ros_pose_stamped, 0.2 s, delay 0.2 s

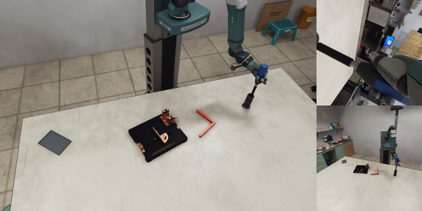R 691 56 220, 79 -48 -38, 52 86 -2, 0, tips 64 96 79, 21 31 79, 5 28 67. Base. Camera 1060 -861 1047, -53 37 -76, 57 82 0
pose: {position: {x: 0.6906, y: 0.0564, z: 0.2198}, orientation: {x: 0.218, y: 0.801, z: -0.157, w: 0.535}}
gripper: {position: 0.0000}
thumb: {thumb_x: 0.0645, thumb_y: 0.0962, thumb_z: 0.0786}
index: {index_x: 0.0210, index_y: 0.0309, index_z: 0.0794}
middle: {middle_x: 0.0055, middle_y: 0.0280, middle_z: 0.0671}
base: {forward: 0.0000, left: 0.0000, turn_left: 0.000}

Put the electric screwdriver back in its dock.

pose: {position: {x: 0.6890, y: 0.0562, z: 0.2123}, orientation: {x: 0.218, y: 0.803, z: -0.156, w: 0.532}}
thumb: {thumb_x: 0.0641, thumb_y: 0.0956, thumb_z: 0.0799}
index: {index_x: 0.0219, index_y: 0.0314, index_z: 0.0681}
middle: {middle_x: 0.0056, middle_y: 0.0333, middle_z: 0.0582}
